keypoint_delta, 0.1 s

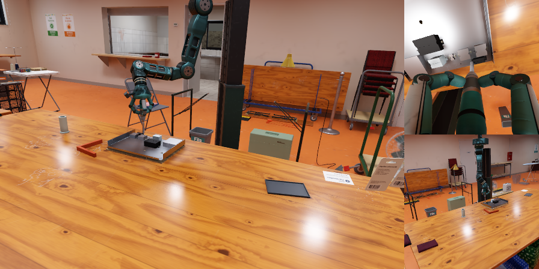R -292 360 1272, 3 100 2, -38 0 92, 24, tips 0 -21 134, 18 11 134, -17 10 133. Base. Camera 494, 2 34 94, 100 -5 0

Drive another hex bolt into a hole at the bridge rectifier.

R499504501493500515505500486t500511492i483500491m514484485 B500500500
